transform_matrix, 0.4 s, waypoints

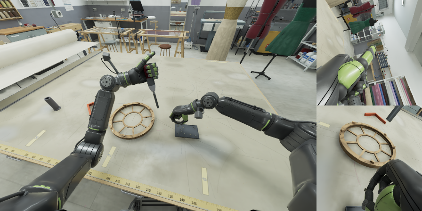R 454 -104 868, -17 13 -98, 51 86 3, 0, tips 19 41 105, 19 53 107, 7 45 62, -10 43 56, -22 42 51. L 513 -6 1176, -36 -86 35, -88 44 16, 0, tips 65 -95 79, 22 -35 68, 5 -33 68, -11 -32 68, -29 -45 76. Base. Head 0 45. Camera 105 -1 1365, 70 0 -71, 0 -100 0
right matrix: -0.847 0.506 -0.165 0.454 0.491 0.862 0.126 -0.104 0.206 0.025 -0.978 0.868; gripper: 0.000; thumb: 0.019 0.041 0.105; index: 0.019 0.053 0.107; middle: 0.007 0.045 0.062; ring: -0.010 0.043 0.056; little: -0.022 0.042 0.051
left matrix: 0.292 -0.885 -0.364 0.513 0.254 0.438 -0.862 -0.006 0.922 0.159 0.352 1.176; gripper: 0.000; thumb: 0.065 -0.095 0.079; index: 0.022 -0.035 0.068; middle: 0.005 -0.033 0.068; ring: -0.011 -0.032 0.068; little: -0.029 -0.045 0.076
base: 0.000 0.000 0.000
head: 0.001 0.787

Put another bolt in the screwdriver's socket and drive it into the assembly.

right matrix: -0.601 0.734 -0.316 0.452 0.674 0.678 0.293 -0.087 0.429 -0.036 -0.902 0.874; thumb: 0.019 0.046 0.102; index: 0.020 0.048 0.104
left matrix: 0.291 -0.885 -0.363 0.512 0.250 0.436 -0.864 -0.006 0.924 0.161 0.348 1.176; thumb: 0.064 -0.096 0.079; index: 0.022 -0.037 0.063; middle: 0.005 -0.037 0.063; ring: -0.011 -0.036 0.064; little: -0.029 -0.045 0.074
